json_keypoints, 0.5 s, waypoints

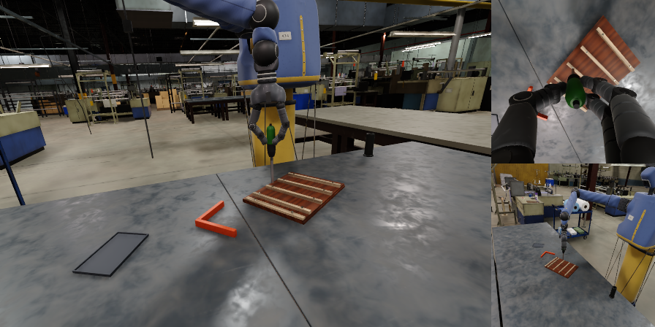R 698 -386 203, 0 4 -100, 36 93 3, 16, tips 0 -20 176, 15 21 178, -15 14 177. Base. Camera 1408 -690 374, -91 27 -31, 30 95 -6
{"arm": {"points": [698.0, -390.5, 323.2, 691.5, -402.9, 202.7, 704.3, -369.7, 203.9], "thumb": [0.0, -20.5, 176.1], "index": [15.2, 20.9, 177.9], "middle": [-15.2, 14.4, 177.2]}, "base": [0.0, 0.0, 0.000]}

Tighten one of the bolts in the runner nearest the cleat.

{"arm": {"points": [726.7, -441.9, 336.6, 722.6, -447.7, 216.4, 730.0, -428.4, 217.0], "thumb": [0.0, 2.7, 165.9], "index": [15.2, -3.1, 167.8], "middle": [-15.2, -0.4, 170.3]}, "base": [0.0, 0.2, 0.000]}
